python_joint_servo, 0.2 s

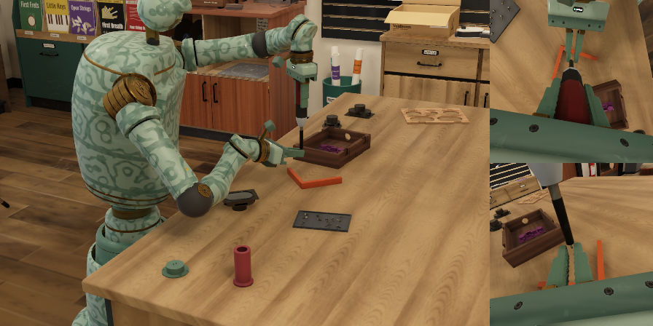R joints 52 28 -73 118 0 -58 -101, 529 28 104, 79 56 -25, 58 -82 0, 9. L joints 108 12 -74 79 144 -138 -31, 537 32 263, 0 0 -100, -47 88 0, 31. Torso joints 228. Base. Camera 631 -1896 855, -13 92 -38, 99 12 -3
right.servo_j([0.905, 0.497, -1.279, 2.065, 0.000, -1.011, -1.770])
right.gripper.move(0.009)
left.servo_j([1.887, 0.204, -1.286, 1.382, 2.522, -2.404, -0.544])
left.gripper.move(0.031)
torso.move(0.228)
base.move(0.000, 0.000, 0.000)

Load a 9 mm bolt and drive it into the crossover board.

right.servo_j([0.905, 0.499, -1.279, 2.068, 0.001, -1.013, -1.770])
right.gripper.move(0.017)
left.servo_j([1.894, 0.207, -1.289, 1.383, 2.526, -2.405, -0.539])
left.gripper.move(0.018)
